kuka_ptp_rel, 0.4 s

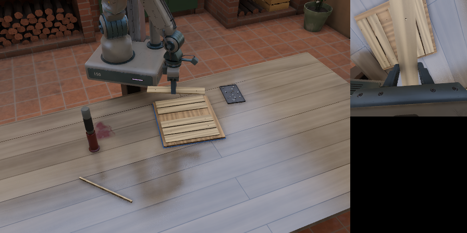R joints -37 23 27 131 -21 30 -20, 239 320 223, 0 0 -100, 98 18 0, 42. Torso joints 604. Base. Camera 1377 596 1097, -73 -17 -66, -23 97 0

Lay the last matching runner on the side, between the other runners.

PTP_REL {A1 -14.27, A2 11.42, A3 -9.57, A4 0.18, A5 -11.93, A6 -11.21, A7 9.67}
GRIP(32.8)
